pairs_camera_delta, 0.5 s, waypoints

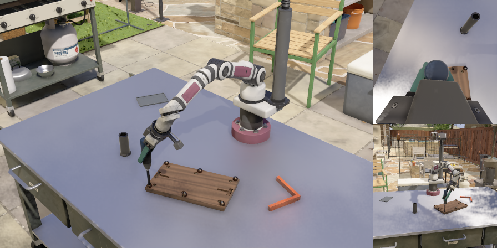R -149 116 1644, -39 62 68, 52 -46 72, 34. Camera 1114, -3 -85 -52

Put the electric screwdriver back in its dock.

position x=-1 y=-3 z=-2 rotation rx=+0.2 ry=+0.1 rz=+0.0 grip=-34
